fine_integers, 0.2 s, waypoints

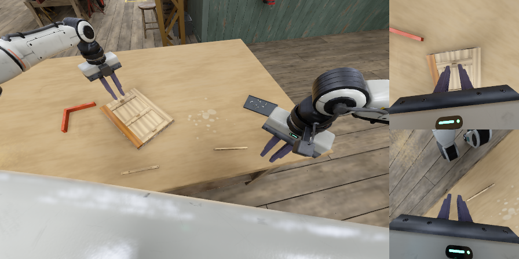R 347 -200 101, 0 -1 -100, 54 84 -1, 19. L 574 428 69, 0 0 -100, 83 -56 0, 26. Base. Camera 140 10 519, 54 8 -84, 14 -99 0
34722,-20018,10128,-8834,-30141,158,1902,57360,42780,6874,-27772,-14650,-24,2586,0,0,0

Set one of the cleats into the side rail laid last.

33057,-16128,8379,-8407,-30293,69,1757,57313,42779,8739,-27751,-14652,25,2586,-1,6,0
